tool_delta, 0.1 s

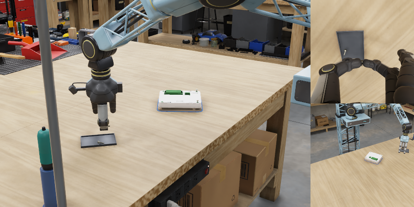R -173 557 1237, -1 99 11, -10 -11 99, 1, tips 0 -14 159, 30 105 171, 0 11 160, -30 106 171. Camera 602, 0 36 93, 100 1 0

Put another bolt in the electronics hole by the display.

R464536489500501480499t500502498i500500500m500495498r500500499
